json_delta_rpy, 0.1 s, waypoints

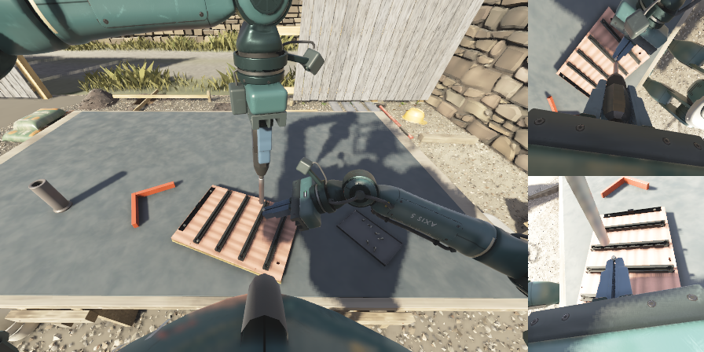R 403 -11 112, 12 83 -54, 99 -15 -1, 2. L 404 4 297, 0 -1 -100, -98 -21 0, 30. Base. Head 0 43. Camera 112 0 504, 73 0 -68, 0 -100 0

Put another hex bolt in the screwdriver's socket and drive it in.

{"right": {"position": {"x": 0.3, "y": 0.3, "z": 0.4}, "rotation": {"roll": 0.3, "pitch": -0.3, "yaw": 0.4}, "grip": 0.00}, "left": {"position": {"x": 0.3, "y": -2.8, "z": -5.3}, "rotation": {"roll": -0.2, "pitch": -0.1, "yaw": 0.2}, "grip": 0.00}, "base": {"forward": 0.0, "left": 0.3, "turn_left": 0.0}, "head": {"pan": -0.1, "tilt": 0.0}}
